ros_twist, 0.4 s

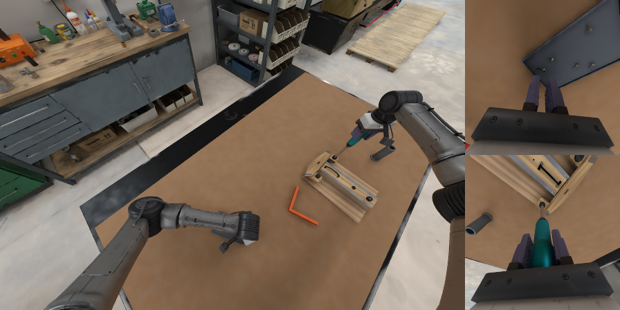R 625 -533 244, 2 0 -100, 0 100 0, 34. L 279 -51 42, 0 0 -100, 90 43 0, 14. Base. Head 0 60. Camera 227 0 764, 50 0 -87, 0 -100 0

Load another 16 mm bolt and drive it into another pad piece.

right_twist: {linear: {x: -0.001, y: 0.001, z: 0.001}, angular: {x: 0.00, y: 0.00, z: 0.00}}
right_gripper: {position: 0.000}
left_twist: {linear: {x: 0.000, y: 0.000, z: 0.000}, angular: {x: 0.00, y: 0.00, z: 0.00}}
left_gripper: {position: 0.014}
cmd_vel: {linear: {x: 0.000, y: 0.000}, angular: {z: 0.000}}
head: {pan: 0.00, tilt: 0.00}
